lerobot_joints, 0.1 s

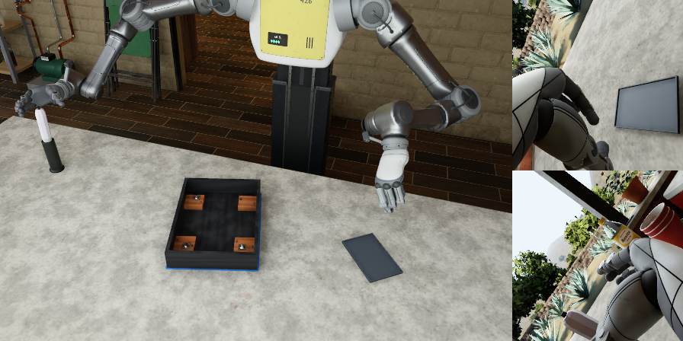R joints -14 77 -26 75 60 49 110, 494 -726 213, 77 64 5, 64 -77 3, 104, tips 9 -10 133, 25 112 135, 6 112 136, -12 113 132. L joints 6 52 -26 127 11 -77 28, 539 391 126, 11 38 -92, -98 20 -3, 13, tips 16 -30 122, 18 -71 124, 7 -47 80, -11 -44 72. Torso joints 756. Base. Camera 1454 322 863, -76 -26 -59, -32 95 0
{"right_j1.pos": -14.3, "right_j2.pos": 76.9, "right_j3.pos": -26.3, "right_j4.pos": 74.5, "right_j5.pos": 60.1, "right_j6.pos": 48.9, "right_j7.pos": 110.4, "right_grip.pos": 100, "right_thumb_x.pos": 8.7, "right_thumb_y.pos": -10.2, "right_thumb_z.pos": 132.9, "right_index_x.pos": 24.7, "right_index_y.pos": 112.4, "right_index_z.pos": 134.8, "right_middle_x.pos": 6.3, "right_middle_y.pos": 112.2, "right_middle_z.pos": 135.5, "right_ring_x.pos": -11.6, "right_ring_y.pos": 113.4, "right_ring_z.pos": 131.5, "left_j1.pos": 5.7, "left_j2.pos": 51.9, "left_j3.pos": -25.6, "left_j4.pos": 126.9, "left_j5.pos": 10.6, "left_j6.pos": -77.2, "left_j7.pos": 27.8, "left_grip.pos": 12, "left_thumb_x.pos": 16.4, "left_thumb_y.pos": -30.3, "left_thumb_z.pos": 122.0, "left_index_x.pos": 17.7, "left_index_y.pos": -71.4, "left_index_z.pos": 123.7, "left_middle_x.pos": 7.2, "left_middle_y.pos": -47.1, "left_middle_z.pos": 80.2, "left_ring_x.pos": -10.7, "left_ring_y.pos": -43.7, "left_ring_z.pos": 71.5, "t1.pos": 755.7, "forward.pos": 0.0, "left.pos": 0.0, "turn_left.pos": 0.0}

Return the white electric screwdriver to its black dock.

{"right_j1.pos": -20.7, "right_j2.pos": 82.9, "right_j3.pos": -21.6, "right_j4.pos": 80.0, "right_j5.pos": 64.8, "right_j6.pos": 48.8, "right_j7.pos": 110.0, "right_grip.pos": 100, "right_thumb_x.pos": 8.6, "right_thumb_y.pos": -10.4, "right_thumb_z.pos": 133.2, "right_index_x.pos": 24.8, "right_index_y.pos": 112.1, "right_index_z.pos": 135.3, "right_middle_x.pos": 6.3, "right_middle_y.pos": 112.4, "right_middle_z.pos": 135.5, "right_ring_x.pos": -11.5, "right_ring_y.pos": 113.0, "right_ring_z.pos": 131.2, "left_j1.pos": 5.8, "left_j2.pos": 51.9, "left_j3.pos": -25.6, "left_j4.pos": 126.9, "left_j5.pos": 10.7, "left_j6.pos": -77.2, "left_j7.pos": 27.8, "left_grip.pos": 12, "left_thumb_x.pos": 16.0, "left_thumb_y.pos": -30.2, "left_thumb_z.pos": 122.0, "left_index_x.pos": 17.3, "left_index_y.pos": -71.5, "left_index_z.pos": 123.6, "left_middle_x.pos": 7.1, "left_middle_y.pos": -47.1, "left_middle_z.pos": 80.3, "left_ring_x.pos": -10.7, "left_ring_y.pos": -43.8, "left_ring_z.pos": 70.8, "t1.pos": 755.7, "forward.pos": 0.0, "left.pos": -0.1, "turn_left.pos": 0.0}
